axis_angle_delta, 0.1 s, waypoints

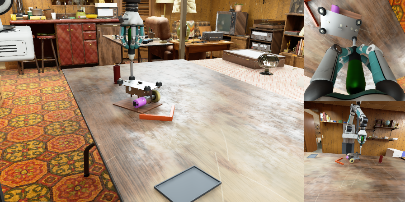R 576 194 257, -3 -1 -100, 18 98 -2, 26, tips 0 -19 146, 20 -6 146, 13 18 146, -13 17 146, -18 -6 146. Base. Camera 171 -961 437, 38 86 -35, 92 -40 0

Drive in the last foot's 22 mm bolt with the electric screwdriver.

position: 0.1 0.0 0.9; gripper: 1.1; thumb: 0.0 1.5 -0.9; index: -2.3 0.8 -1.5; middle: -1.3 -2.0 -1.4; ring: 1.5 -1.9 -1.4; little: 2.3 0.8 -1.5
base: 0.0 0.0 0.0
